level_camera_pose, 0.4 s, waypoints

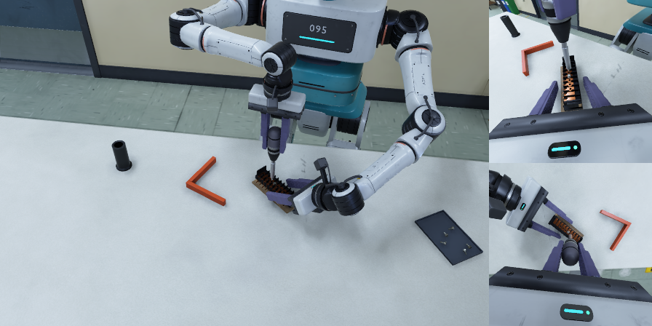R 78 791 866, 0 100 0, -94 0 34, 35. L 102 932 838, -52 57 63, 77 -1 64, 64. Base. Camera 961, 0 70 71, 100 0 0
R520698467500600500406500534035 L526733459448557563577499564064 B500500500

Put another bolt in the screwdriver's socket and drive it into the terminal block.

R520697467500600500406500534026 L526733459448557563577500564028
